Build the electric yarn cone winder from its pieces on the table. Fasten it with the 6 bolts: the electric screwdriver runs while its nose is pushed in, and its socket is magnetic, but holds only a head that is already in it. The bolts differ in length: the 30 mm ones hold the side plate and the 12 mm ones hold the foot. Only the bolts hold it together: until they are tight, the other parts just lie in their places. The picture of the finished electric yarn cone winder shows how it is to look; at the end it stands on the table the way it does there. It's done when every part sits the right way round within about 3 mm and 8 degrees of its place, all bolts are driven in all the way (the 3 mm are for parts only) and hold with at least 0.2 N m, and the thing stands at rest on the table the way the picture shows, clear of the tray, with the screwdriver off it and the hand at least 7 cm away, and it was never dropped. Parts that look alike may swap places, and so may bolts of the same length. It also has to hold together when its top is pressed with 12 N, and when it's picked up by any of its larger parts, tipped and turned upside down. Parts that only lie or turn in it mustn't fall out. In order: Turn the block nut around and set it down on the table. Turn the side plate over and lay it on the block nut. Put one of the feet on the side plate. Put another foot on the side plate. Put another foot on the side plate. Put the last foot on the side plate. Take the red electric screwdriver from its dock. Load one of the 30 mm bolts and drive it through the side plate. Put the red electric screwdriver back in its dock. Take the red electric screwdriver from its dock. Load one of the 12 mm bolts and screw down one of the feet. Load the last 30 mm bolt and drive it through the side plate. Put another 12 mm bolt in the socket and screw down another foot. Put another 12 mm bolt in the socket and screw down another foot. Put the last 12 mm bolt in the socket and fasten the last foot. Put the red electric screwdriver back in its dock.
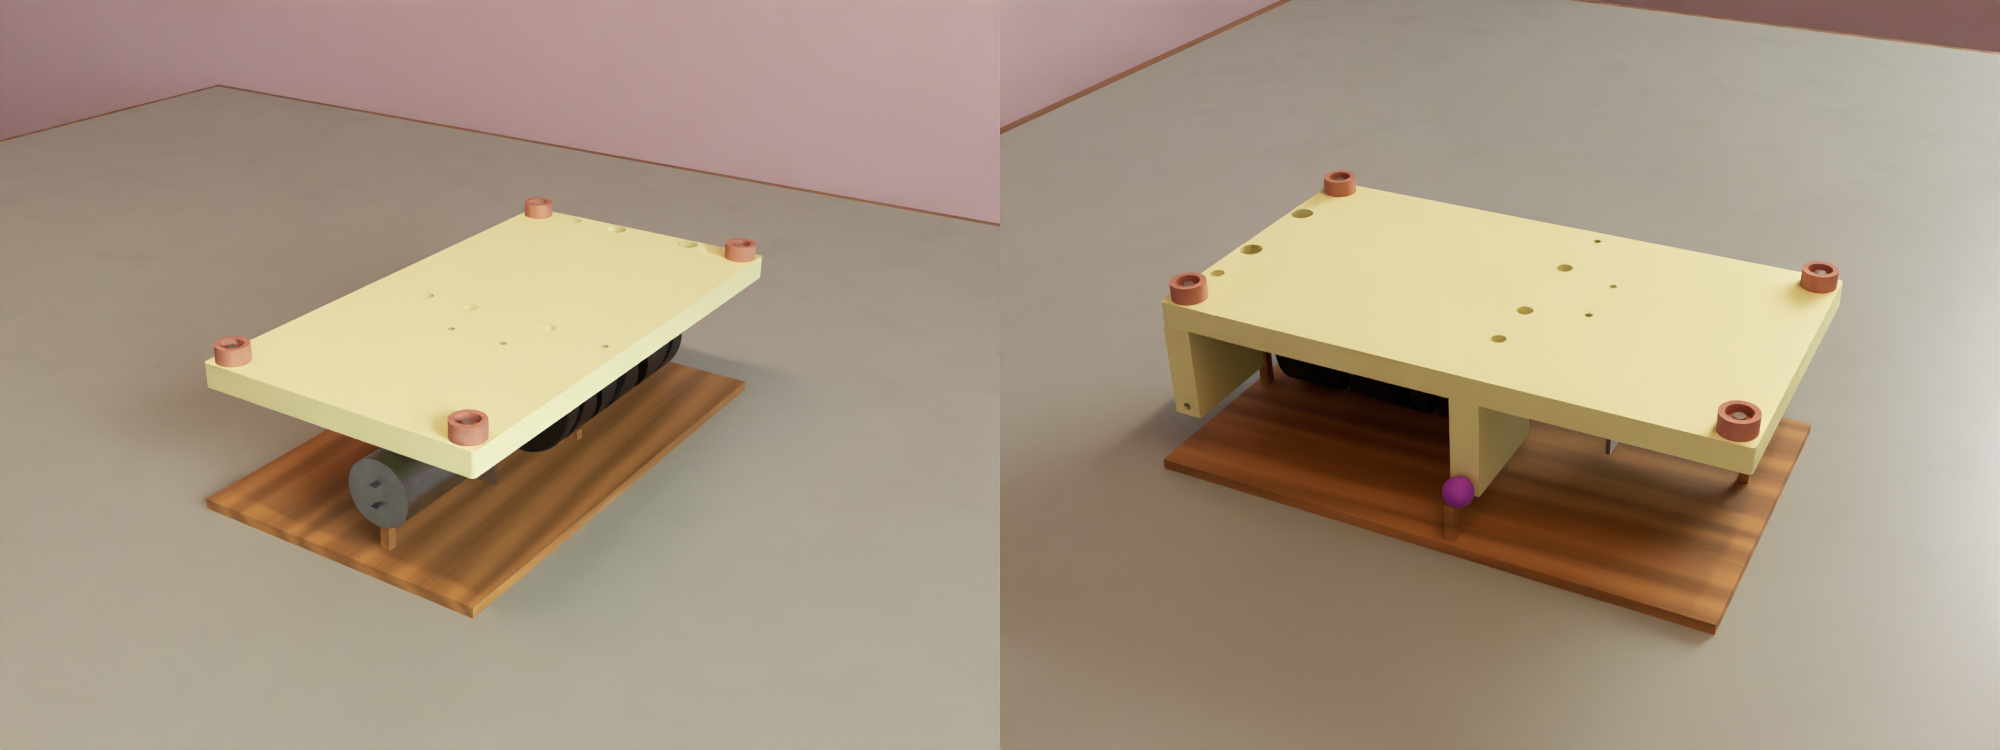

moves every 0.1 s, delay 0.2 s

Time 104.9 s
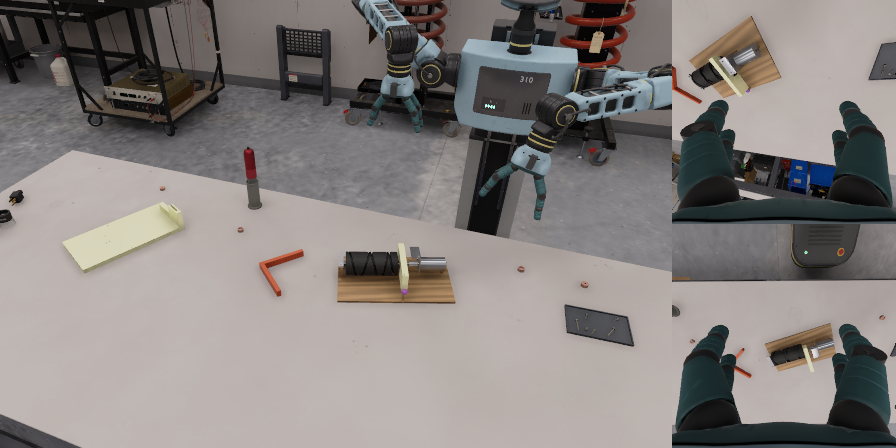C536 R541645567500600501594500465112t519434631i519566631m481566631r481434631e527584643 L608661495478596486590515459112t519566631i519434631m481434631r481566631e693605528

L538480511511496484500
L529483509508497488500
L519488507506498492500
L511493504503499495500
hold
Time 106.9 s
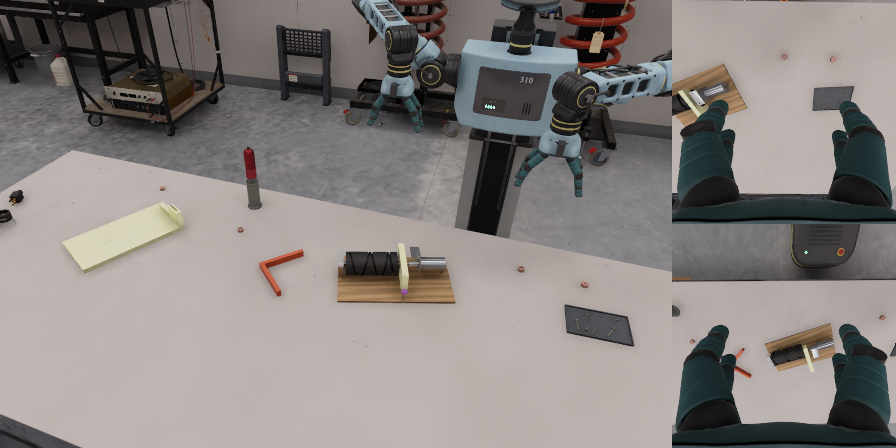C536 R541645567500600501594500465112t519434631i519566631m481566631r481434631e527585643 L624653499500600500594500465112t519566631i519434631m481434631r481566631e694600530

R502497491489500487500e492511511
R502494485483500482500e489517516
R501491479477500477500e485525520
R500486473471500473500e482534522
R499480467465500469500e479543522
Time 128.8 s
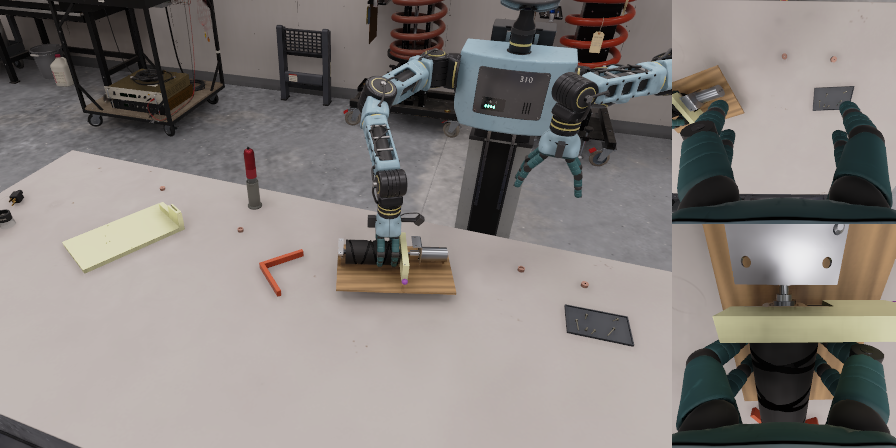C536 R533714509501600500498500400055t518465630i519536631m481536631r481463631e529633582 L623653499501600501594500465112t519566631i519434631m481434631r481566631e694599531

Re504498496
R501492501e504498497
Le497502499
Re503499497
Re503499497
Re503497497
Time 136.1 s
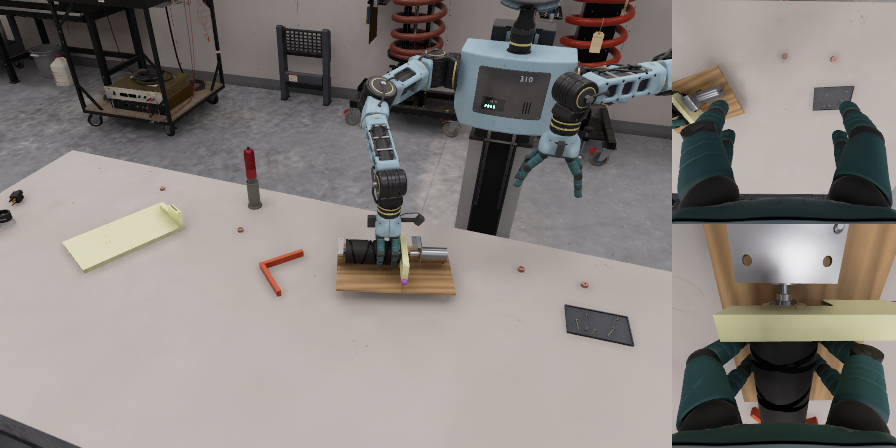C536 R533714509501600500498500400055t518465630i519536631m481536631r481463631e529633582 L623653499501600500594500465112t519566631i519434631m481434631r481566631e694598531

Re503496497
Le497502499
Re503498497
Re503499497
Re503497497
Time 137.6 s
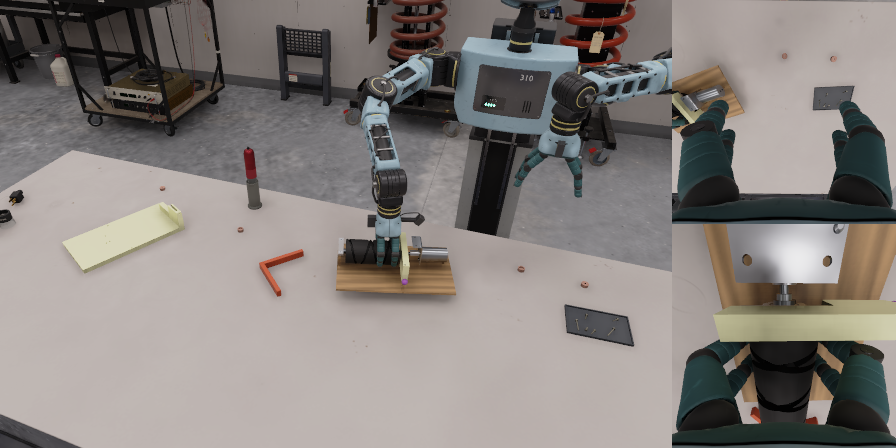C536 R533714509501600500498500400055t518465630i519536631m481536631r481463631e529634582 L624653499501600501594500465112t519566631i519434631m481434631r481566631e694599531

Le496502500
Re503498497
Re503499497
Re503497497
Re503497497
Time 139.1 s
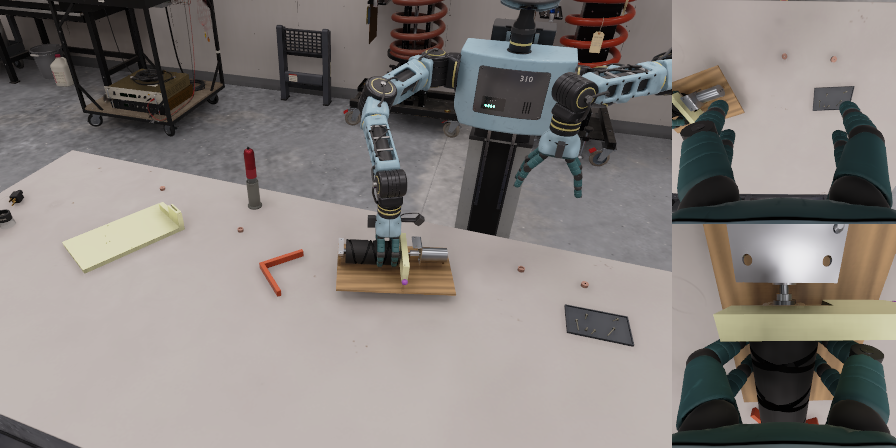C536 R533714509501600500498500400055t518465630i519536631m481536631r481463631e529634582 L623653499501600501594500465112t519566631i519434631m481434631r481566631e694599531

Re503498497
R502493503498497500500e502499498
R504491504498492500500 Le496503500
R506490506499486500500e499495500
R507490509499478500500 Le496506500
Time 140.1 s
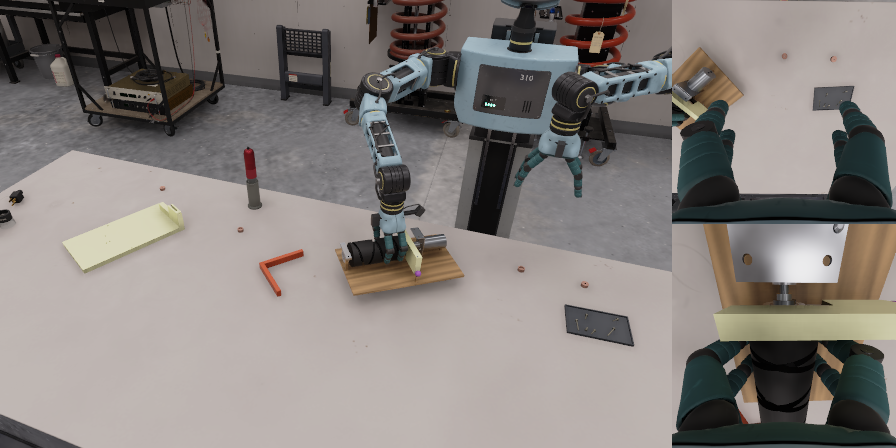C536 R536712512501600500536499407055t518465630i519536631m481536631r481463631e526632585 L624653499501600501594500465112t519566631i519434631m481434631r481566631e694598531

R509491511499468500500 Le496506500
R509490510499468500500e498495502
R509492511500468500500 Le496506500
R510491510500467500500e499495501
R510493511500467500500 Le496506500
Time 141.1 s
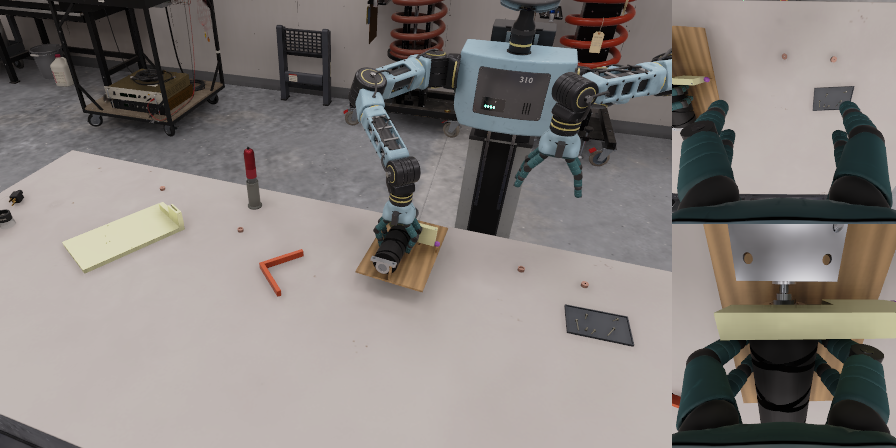C536 R542711519500600501596500472054t518465630i519536631m481536631r481463631e522630589 L624653499501600501594500465112t519566631i519434631m481434631r481566631e694599531

R509493511499467500500
R509492511500467500500
R509493511500468500500
R510493511501468499500
R509493511500468499500
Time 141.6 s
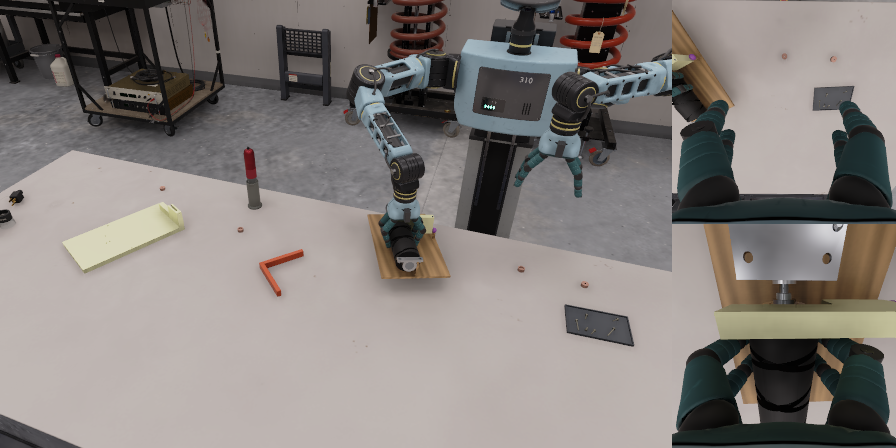C536 R545711523500600500599500517054t518465630i519536631m481536631r481463631e521628591 L624653499501600501594500465112t519566631i519434631m481434631r481566631e694599531

R509493511501468499500
R509493511500468499500
R510493510500468500500
R510494510500467500500e500499500
R509494510500468500500
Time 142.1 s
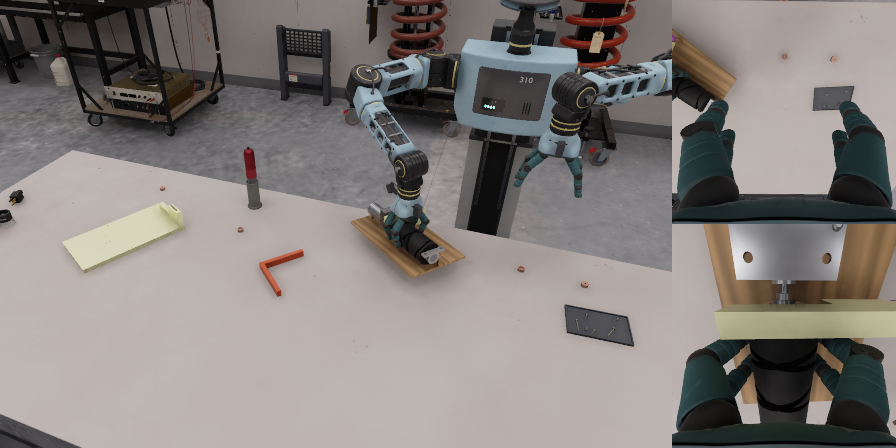C536 R548711527500600501581499558054t518465630i519536631m481536631r481463631e520629593 L623653499501600501594500465112t519566631i519434631m481434631r481566631e694599531

R509495510501468499500
R509498510501469499500e501501499
R508504510501470499500 Le497499499
R507512508501475500500
R506518506500483500500
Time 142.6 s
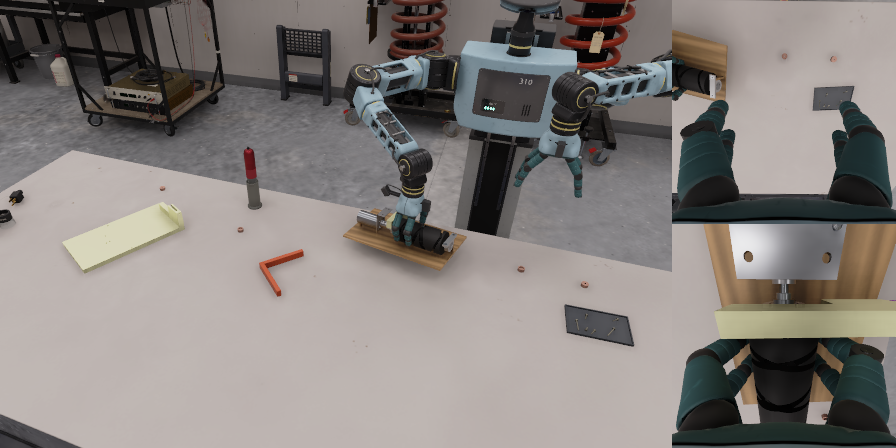C536 R551713530500600501548499588054t518465630i519536631m481536631r481463631e519629594 L624653499501600501594500465112t519566631i519434631m481434631r481566631e694601531

R504521504
R503517502
R502511501
R502505502
R501501502
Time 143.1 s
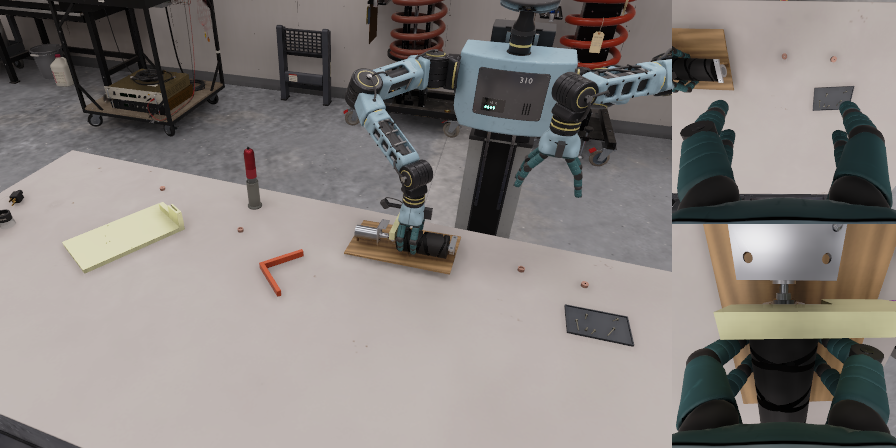C536 R552722531500600501534499594054t518465630i519536631m481536631r481463631e520632592 L624653499501600501594500465112t519566631i519434631m481434631r481566631e694599531

hold
hold
hold
hold
hold
Ri500466490
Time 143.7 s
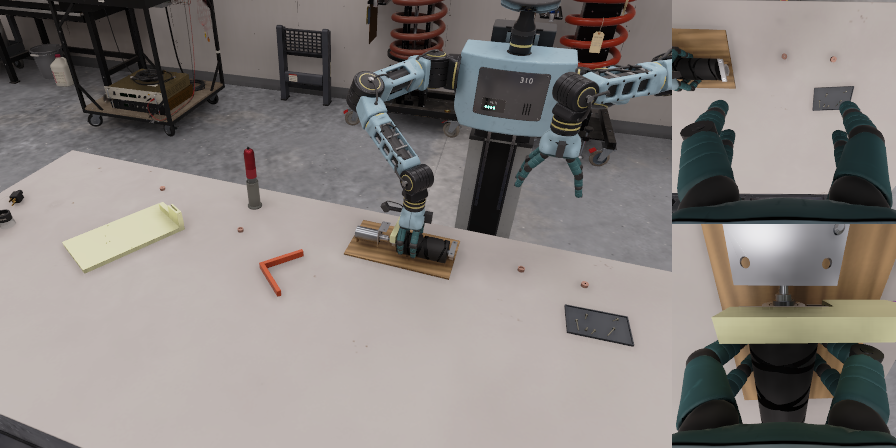C536 R552724531500600502534498594054t518465630i519535631m481536631r481463631e521633591 L624653499500600501594500465112t519566631i519434631m481434631r481566631e694599531

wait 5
Rt500521496i500467491m500466490r500535490
R501500502t500510498i500484497m500483497r500518497
Rt500499500i500501500m500501500r500499500
Rt500498500i500502500m500502500r500498500
Rt500501500i500501500m500501500r500500499
R501499502499500500500t500499500i500502500m500502500r500499500
Rt500496500i500505500m500505500r500496500
Rt500492500i500509500m500508500r500493500
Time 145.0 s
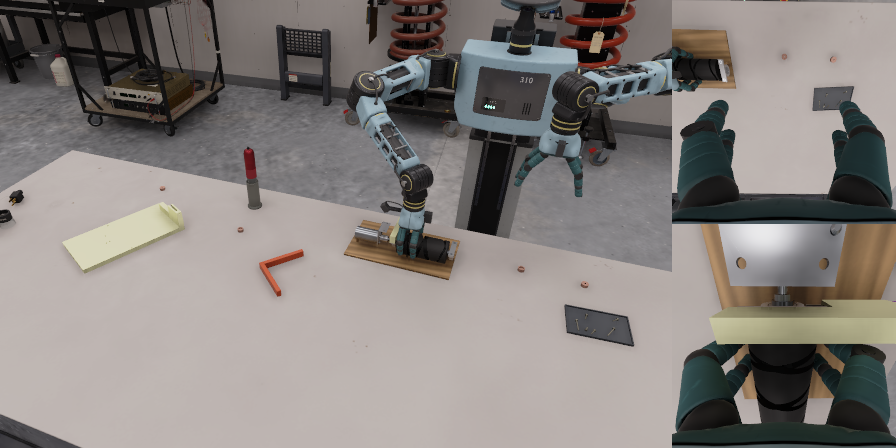C536 R553724531500600501535499594059t518462630i519538631m481538631r481460631e521634591 L624653499500600500594500465112t519566631i519434631m481434631r481566631e694599531

R500499501t500492501i500507501r500493500
Rm500504500r500498500
Rt500499500i500501500
R500495500t500496500i500506500m500506500r500496500
R500489500t500499500i500502500m500503500r500498500
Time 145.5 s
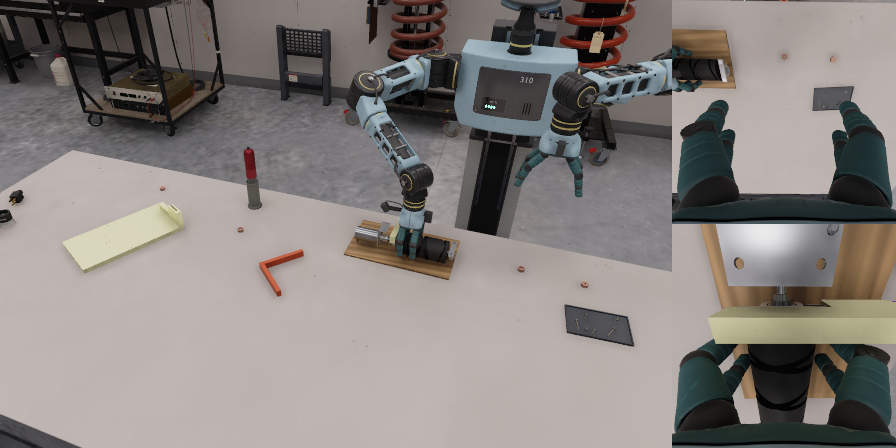C536 R553724532500600501535499594076t518453631i519545631m481545631r481453631e521634591 L624653499500600500594500465112t519566631i519434631m481434631r481566631e694599531

R500480500t500494500i500507500m500507500r500494500
R500473501t500499500i500502500m500502500r500498500
R500468501t500495500i500506500m500506500r500495500
R501465501i500504500
R501471501
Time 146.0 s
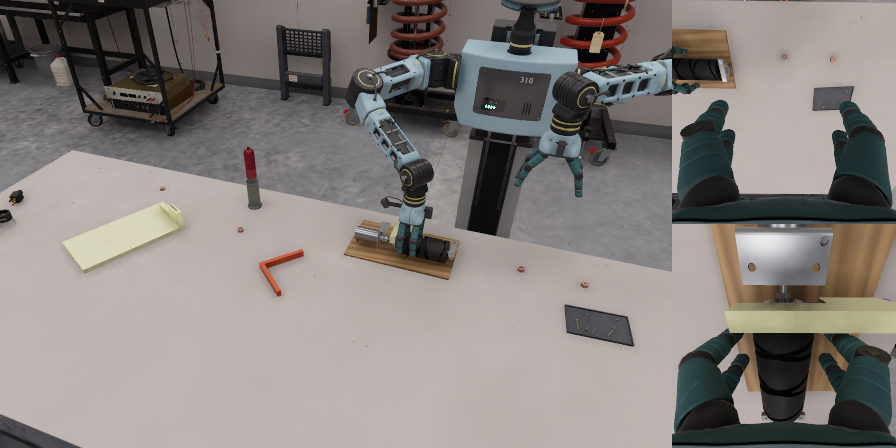C536 R552718531500600501535499594085t518449631i519550631m481550631r481450631e520631593 L624653499500600500594500465112t519566631i519434631m481434631r481566631e694599531

hold
hold
hold
R501498501
hold
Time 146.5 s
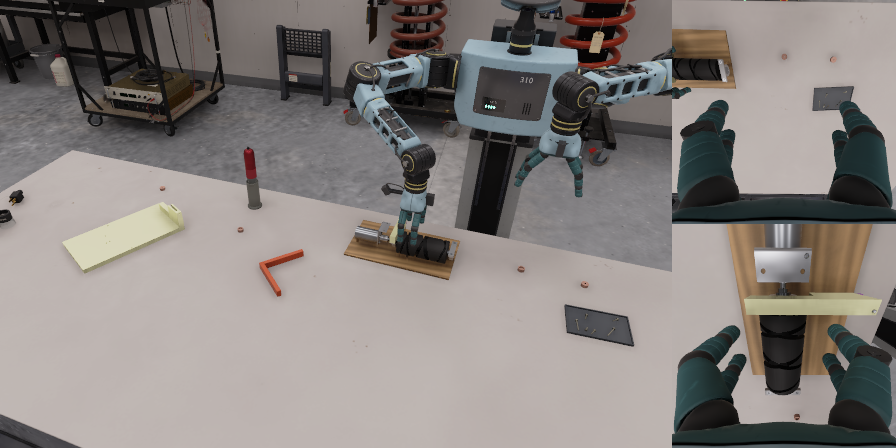C536 R552709531500600501535499594091t518446631i519554631m481554631r481447631e519628595 L624653499500600500594500465112t519566631i519434631m481434631r481566631e694599531

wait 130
R500496500
R500487500
R500474499
R500459500e499483505
R499449501
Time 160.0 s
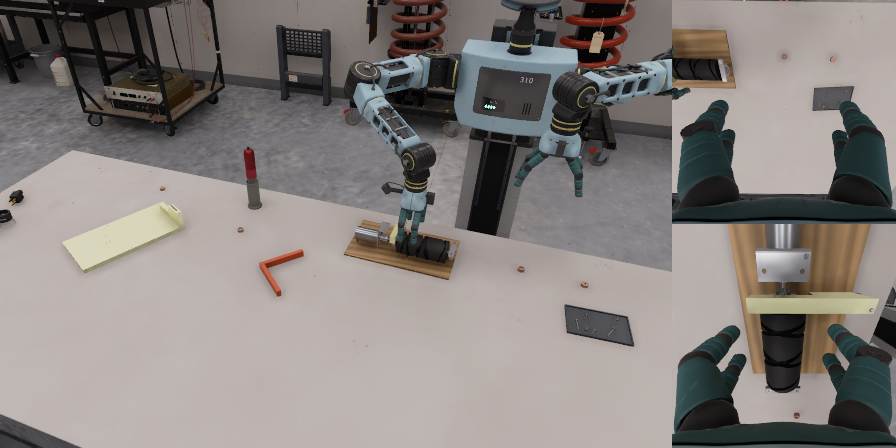C536 R552707531500600501534499594092t518446631i519554631m481554631r481447631e518627595 L624653499500600500594500465112t519566631i519434631m481434631r481566631e694599531

R500443500
R501441500
R501441500e502477503
R501441500
R501441501
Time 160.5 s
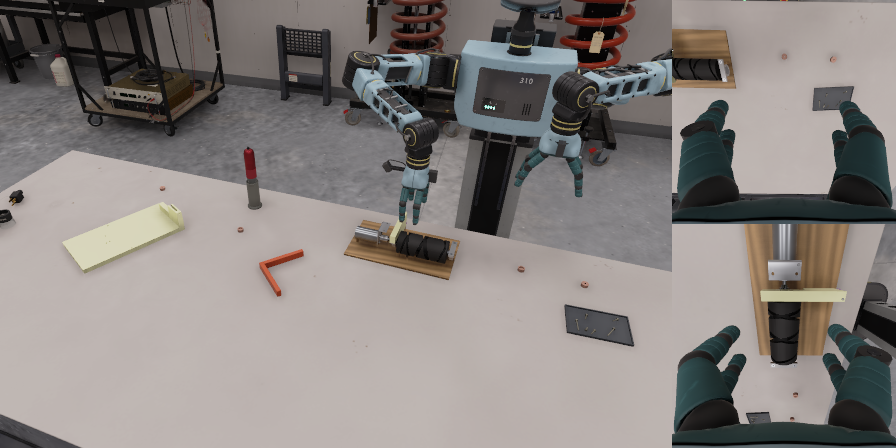C536 R552687531500600500535500594092t518446631i519554631m481554631r481447631e518618598 L624653499500600500594500465112t519566631i519434631m481434631r481566631e694600531

R501445502
R501454502
R501466502
R501480501
R501490501
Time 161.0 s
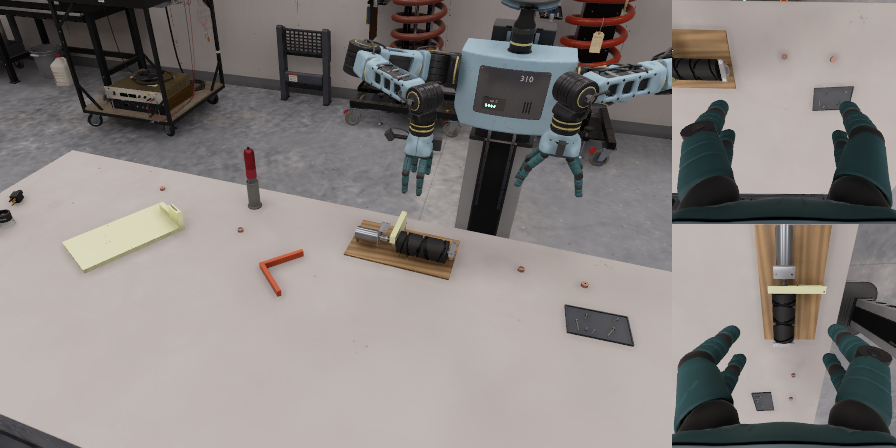C536 R552665531500600500535500594092t518446631i519554631m481554631r481447631e519611600 L624653499500600500594500465112t519566631i519434631m481434631r481566631e694599531

hold
hold
hold
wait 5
B500496498
B501486492
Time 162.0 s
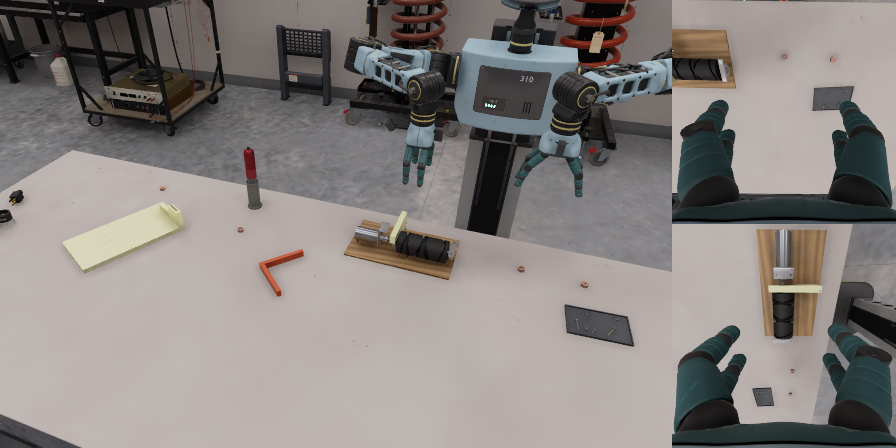C536 R552662531500600501535499594092t518446631i519554631m481554631r481447631e519611600 L624653499500600500594500465112t519566631i519434631m481434631r481566631e694599531

B502471483
B503459476
B503451472
B503449471
B503454474
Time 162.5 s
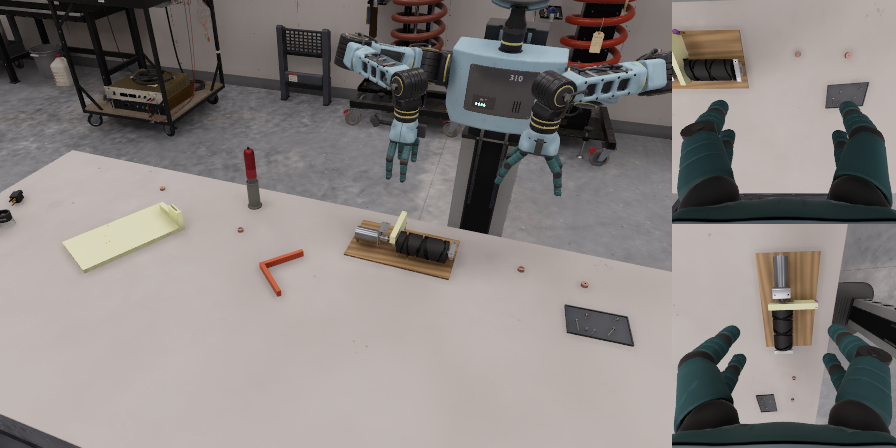C536 R534662540500600501540499592092t518446631i519554631m481554631r481447631e501611613 L604653504500600501592500460112t519566631i519434631m481434631r481566631e671599532

B503464479
B502477487
B501490494
B502489493
B505477486
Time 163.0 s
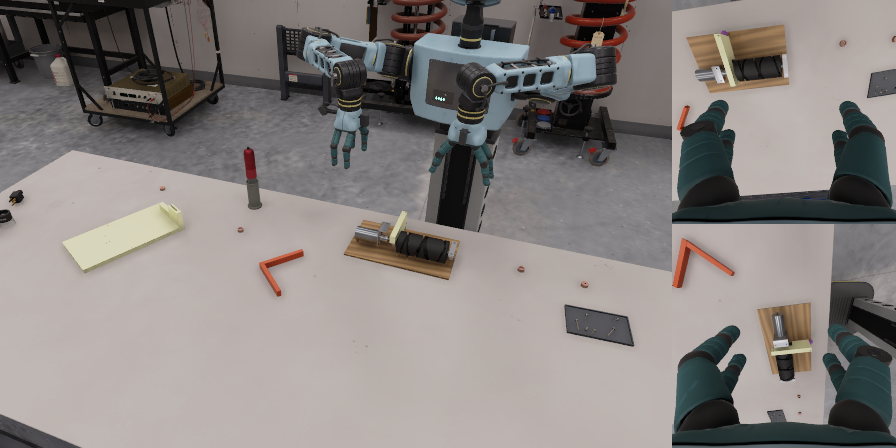C536 R508662555500600501547499588092t518446631i519554631m481554631r481447631e485611626 L574653513501600500588499453112t519566631i519434631m481434631r481566631e649599535

B508463479
B509453474
B510449471
B510452472
B508461477
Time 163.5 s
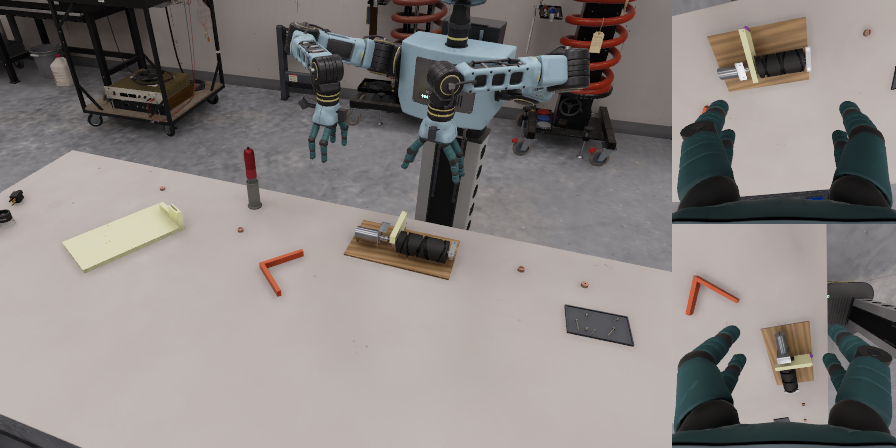C536 R485662566500600501553499585092t518446631i519554631m481554631r481447631e464611643 L549653521501600500585500447112t519566631i519434631m481434631r481566631e620599538

B505473485
B502487493
B503491494
B507481488
B512466481
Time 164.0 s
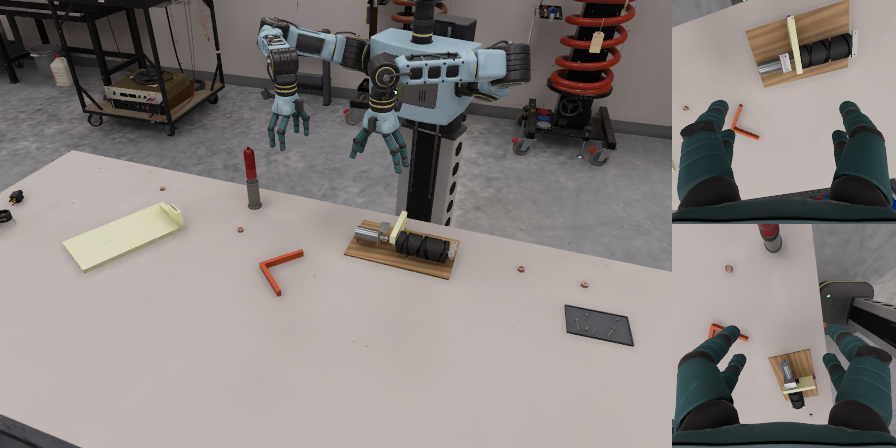C536 R466662579500600501558499581092t518446631i519554631m481554631r481447631e452611654 L527653530501600500581499442112t519566631i519434631m481434631r481566631e603599541

B515455474
B517451471
B516452471
B514459476
B510471483
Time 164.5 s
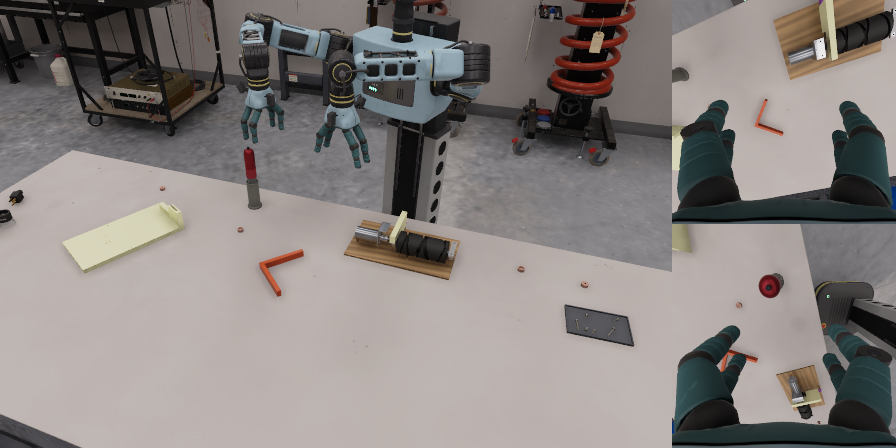C536 R438663596501600501565499576092t518446631i519554631m481554631r481447631e430611673 L494653541501600500576499435112t519566631i519434631m481434631r481566631e569599547

B505486492
B504491494
B509483488
B516470480
B521459473
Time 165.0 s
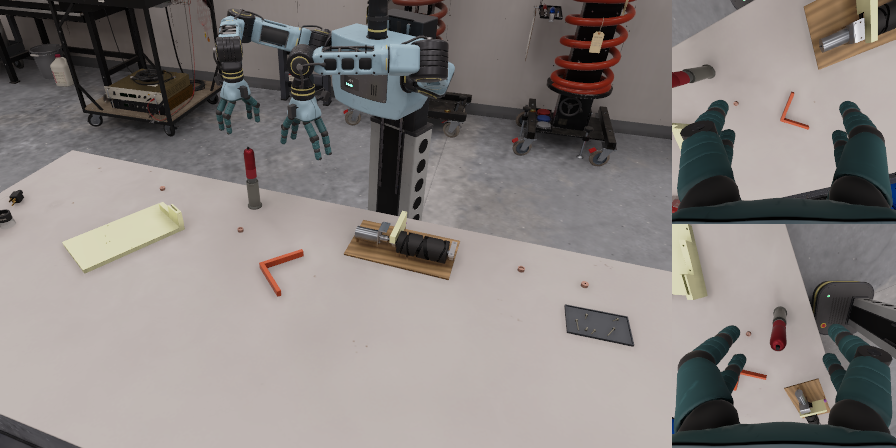C536 R426661605500600501569499573092t518446631i519554631m481554631r481447631e419611683 L479653548500600500573500431112t519566631i519434631m481434631r481566631e553599550

B523453470
B523454471
B519462475
B513474483
B506488492
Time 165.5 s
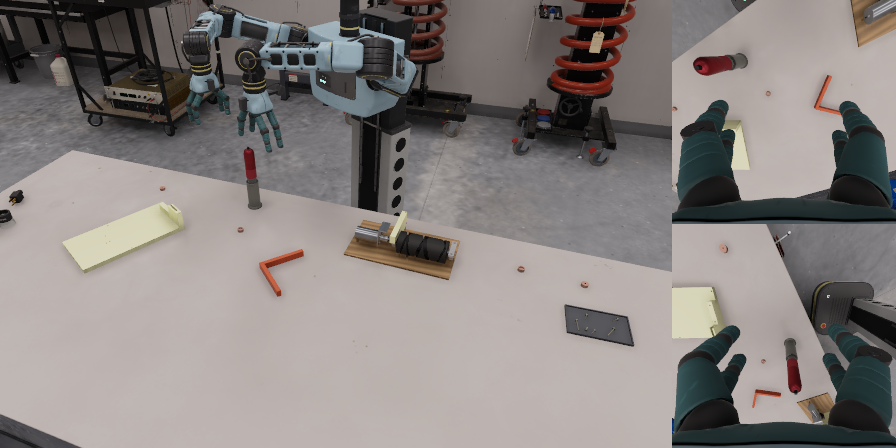C536 R394663626501600501576499565092t518446631i519554631m481554631r481447631e398611704 L441653564501600500565499424112t519566631i519434631m481434631r481566631e517599558

B506492494
B512483488
B521470479
B527460473
B529456470
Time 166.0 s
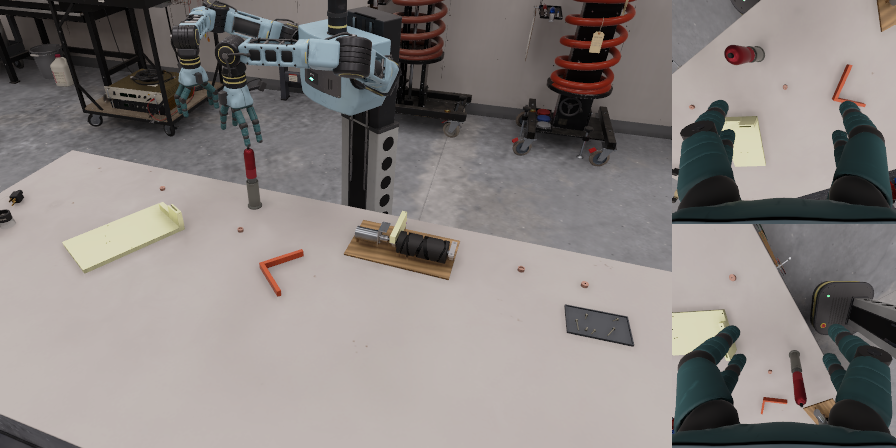C536 R386661634499600501579500562092t518446631i519554631m481554631r481447631e388611712 L430653569499600501562501421112t519566631i519434631m481434631r481566631e499599561

B528458471
B524465476
B516477484
B507490493
B507492494
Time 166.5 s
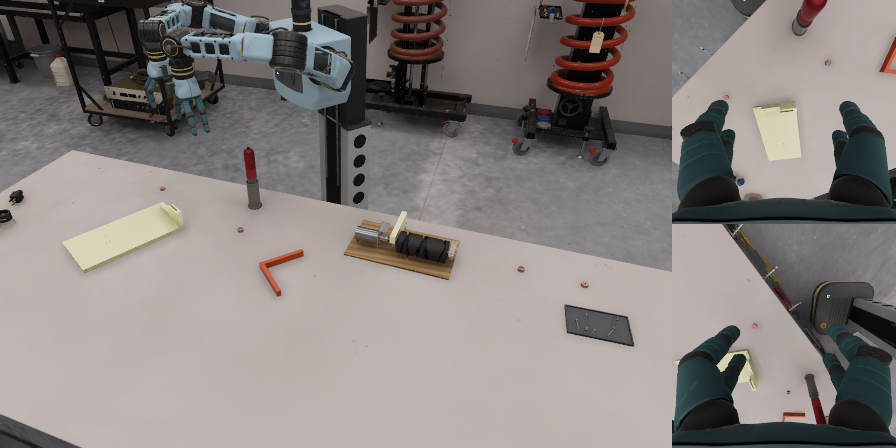C536 R355662657501600500584499554092t518446631i519554631m481554631r481447631e370611732 L392653588501600500553499416112t519566631i519434631m481434631r481566631e467599570

B515483487
B525472479
B532464473
B535460470
B533462472
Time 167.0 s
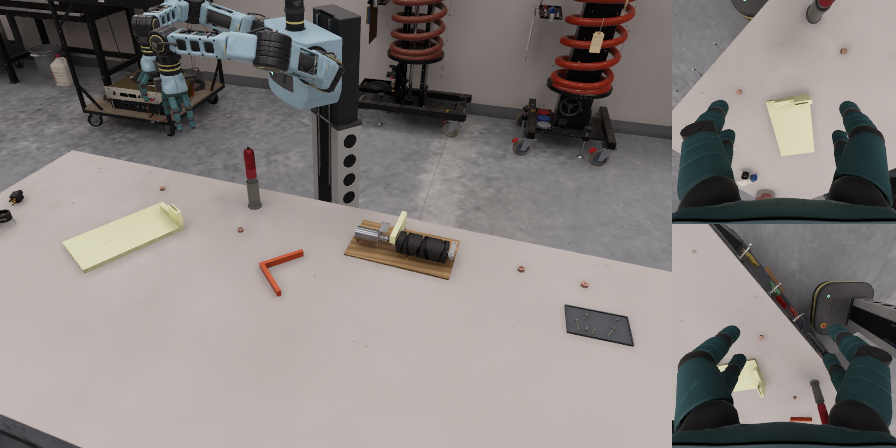C536 R343661666500600501587499549092t518446631i519554631m481554631r481447631e359611743 L377653595500600501549500413112t519566631i519434631m481434631r481566631e445599576

B527470478
B518481485
hold
hold
hold
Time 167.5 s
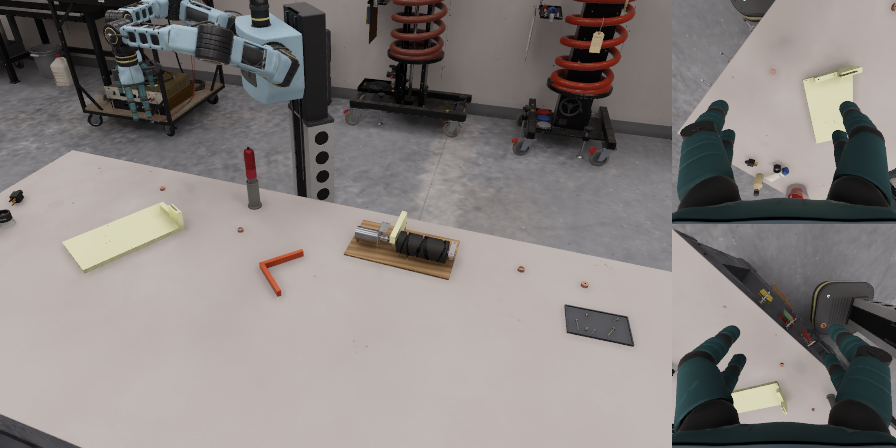C536 R320662685501600500591499542092t518446631i519554631m481554631r481447631e346611757 L348653612501600500542499409112t519566631i519434631m481434631r481566631e421599584

hold
hold
hold
hold
hold
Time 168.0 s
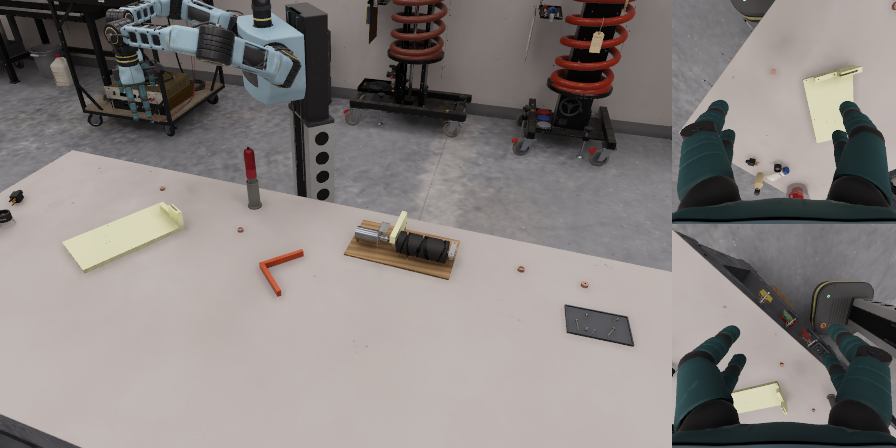C536 R321662684501600501591499542092t518446631i519554631m481554631r481447631e346611756 L349653611501600500542500409112t519566631i519434631m481434631r481566631e421599584

hold
hold
hold
hold
hold
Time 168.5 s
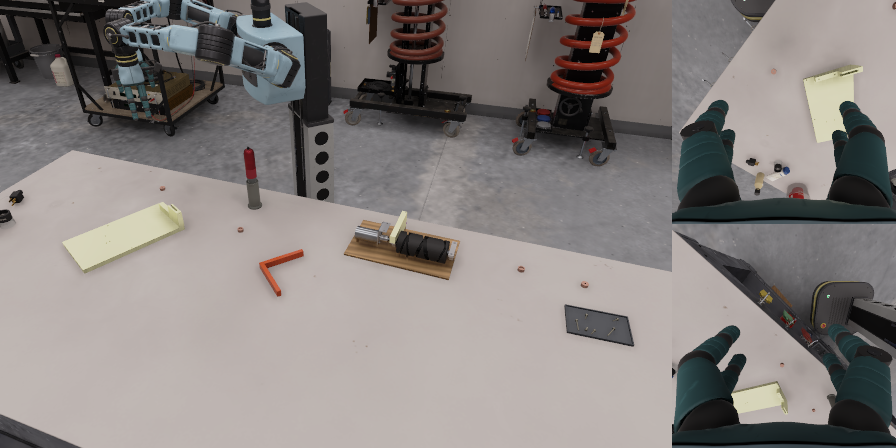C536 R321662684500600501591499542092t518446631i519554631m481554631r481447631e346611756 L349653611501600500542500409112t519566631i519434631m481434631r481566631e421599584

hold
hold
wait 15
L503503497500503500500t500498501i500503501m500503501r500497501
L507510490500508500500t500491503i500514504m500514504r500486504
L512521481500515500500t500484504i500525505m500525505r500475505
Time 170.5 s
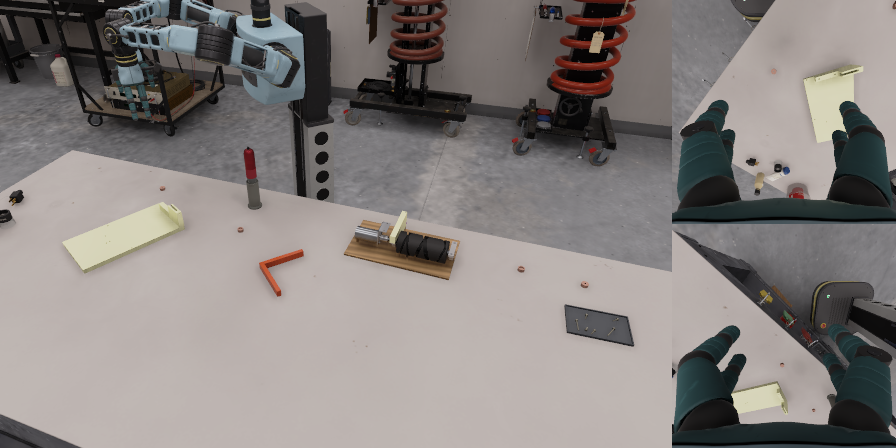C536 R321662684501600501591499542092t518446631i519554631m481554631r481447631e346611756 L349653611501600500542500409112t519566631i519434631m481434631r481566631e421599584

L518531471500523500500t500476504i500537504m500537504r500463504
L522539464500529500500t500483502i500528502m500528502r500473502
L525543461500532500500t500483500i500527498m500527498r500473498e525523475
L526544460500533500500t500493498i500511497m500511497r500489497
L526544460500534500500t500505495i500484495m500484495r500516495
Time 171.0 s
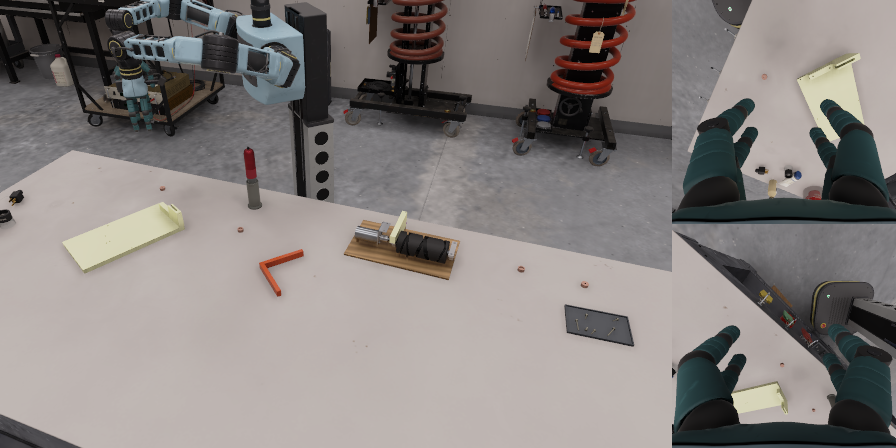C536 R321662684501600501591499542092t518446631i519554631m481554631r481447631e346611756 L354664601500600500516500401058t519542636i519468636m481468636r481532636e428606575

L526543460500534500500t500503496i500484496m500484496r500516496
L526543459500534500500e526522484
L527543459499534500500t500493499i500501498m500501498r500499498
L527544459499534500500
L527544461499533500500i500505500m500505500r500495500
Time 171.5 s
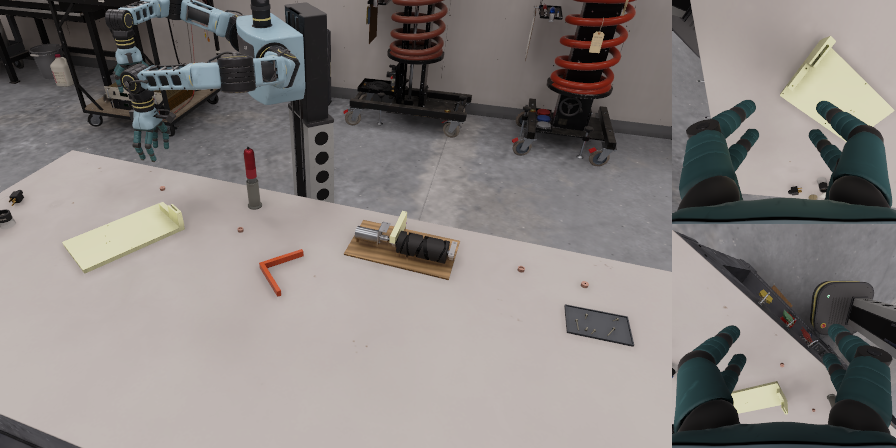C536 R321662684501600501591499542092t518446631i519554631m481554631r481447631e346611756 L364681585500600501470501405063t519540631i519461631m481461631r481539632e440615568

L526543462499532500500t500495500i500505500m500505500r500495500
L523543467499528500500t500495500i500505500m500505500r500495500
L517543475499521500500t500495500i500505500m500505500r500495500e507514497
L512540484499514500500t500495500i500505500m500505500r500495500
L507532491t500494499i500509499m500509499r500491499
